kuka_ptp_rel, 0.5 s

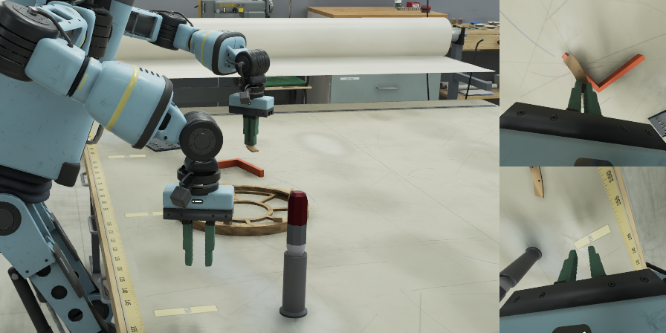R joints 96 115 -105 112 -94 62 -76, 202 -610 102, 1 1 -100, -96 29 0, 22. L joints 93 38 -90 94 -105 81 -72, 501 195 87, 0 1 -100, -77 64 0, 7. Torso joints 458. Base. Camera -41 -1829 620, 25 93 -28, 97 -25 2

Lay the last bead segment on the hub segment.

R: PTP_REL {A1 2.08, A2 -8.24, A3 -3.18, A4 -27.19, A5 11.34, A6 -0.27, A7 1.70}
L: PTP_REL {A1 1.62, A2 -6.89, A3 -3.84, A4 0.00, A5 0.23, A6 -1.39, A7 -31.11}
L: GRIP(0.0)
SET_torso({t1 1.8})
